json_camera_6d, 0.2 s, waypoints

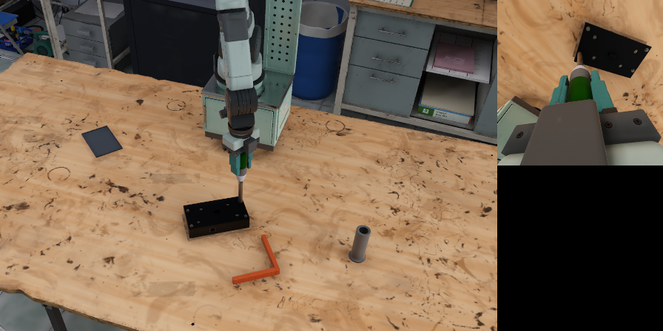R -22 3 1473, -1 76 65, -73 44 -52, 34. Camera 1161, 3 -75 -66
{"arm": {"position": [-0.022, 0.003, 1.473], "rotation": [0.686, 0.482, -0.545, -0.728, 0.442, -0.524], "gripper": 0.034}}

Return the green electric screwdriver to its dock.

{"arm": {"position": [-0.022, 0.004, 1.474], "rotation": [0.685, 0.473, -0.554, -0.728, 0.434, -0.530], "gripper": 0.024}}
